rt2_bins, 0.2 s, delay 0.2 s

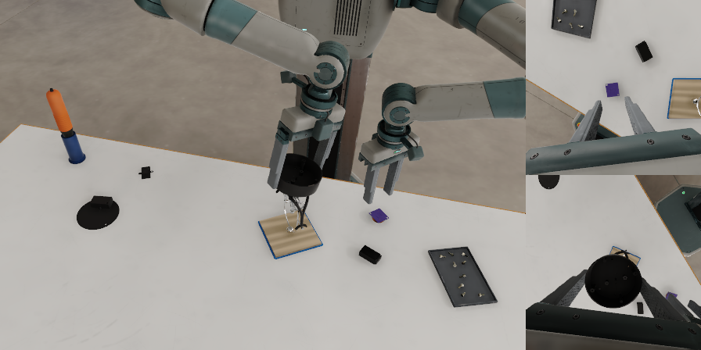R 562 6 956, 11 -17 -98, -74 64 -19, 110. L 449 193 834, 0 0 -100, 68 -73 0, 51. Base. Camera 1274 125 1626, -71 -19 -68, -26 97 -1

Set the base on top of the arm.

0 128 127 128 128 128 128 55 128 128 128 128 128 128 153 128 128 128
